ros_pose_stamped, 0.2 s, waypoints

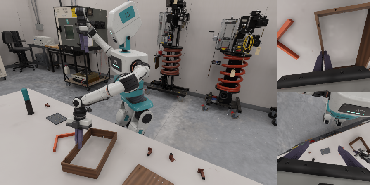R 337 -160 509, -1 0 -100, 0 100 0, 128. L 529 346 48, 18 19 -97, -74 67 -1, 6. Base. Camera 591 1082 687, -48 -78 -40, -86 51 4
right_pose: {position: {x: 0.3365, y: -0.1600, z: 0.5091}, orientation: {x: 0.000, y: -1.000, z: 0.000, w: 0.003}}
right_gripper: {position: 0.1280}
left_pose: {position: {x: 0.5288, y: 0.3460, z: 0.0485}, orientation: {x: -0.402, y: 0.907, z: 0.049, w: 0.120}}
left_gripper: {position: 0.0058}
base: {forward: 0.0000, left: 0.0000, turn_left: 0.000}

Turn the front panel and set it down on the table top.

right_pose: {position: {x: 0.3368, y: -0.1597, z: 0.5091}, orientation: {x: 0.000, y: -1.000, z: 0.000, w: 0.002}}
left_pose: {position: {x: 0.4941, y: 0.3560, z: 0.0517}, orientation: {x: -0.565, y: 0.815, z: 0.075, w: 0.106}}
left_gripper: {position: 0.0000}
